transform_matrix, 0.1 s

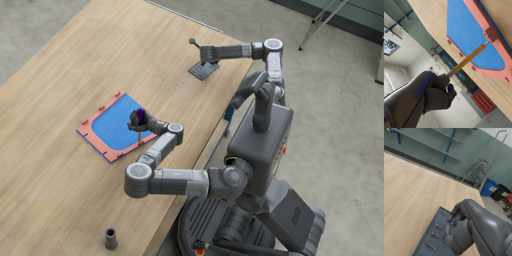R 464 -514 32, 22 -7 -97, -20 -98 3, 0, tips 17 36 106, 18 58 107, 7 44 74, -10 40 66, -21 39 59. L 558 117 173, 83 55 -10, -53 83 18, 0, tips 35 -62 103, 20 -36 71, 5 -34 71, -9 -30 67, -21 -28 66. Base. Camera -3 1028 1631, 17 -57 -80, -89 -44 12
right matrix: 0.953 -0.203 0.223 0.464 -0.192 -0.979 -0.073 -0.514 0.234 0.027 -0.972 0.032; gripper: 0.000; thumb: 0.017 0.036 0.106; index: 0.018 0.058 0.107; middle: 0.007 0.044 0.074; ring: -0.010 0.040 0.066; little: -0.021 0.039 0.059
left matrix: -0.179 -0.532 0.828 0.558 0.098 0.827 0.553 0.117 -0.979 0.180 -0.096 0.173; gripper: 0.000; thumb: 0.035 -0.062 0.103; index: 0.020 -0.036 0.071; middle: 0.005 -0.034 0.071; ring: -0.009 -0.030 0.067; little: -0.021 -0.028 0.066
base: 0.000 0.000 0.000

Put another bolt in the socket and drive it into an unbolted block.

right matrix: 0.953 -0.203 0.224 0.464 -0.191 -0.979 -0.073 -0.514 0.234 0.026 -0.972 0.032
left matrix: -0.183 -0.531 0.827 0.557 0.094 0.828 0.553 0.117 -0.979 0.179 -0.101 0.171; thumb: 0.034 -0.065 0.102; index: 0.021 -0.044 0.056; middle: 0.005 -0.044 0.056; ring: -0.010 -0.043 0.049; little: -0.022 -0.039 0.048
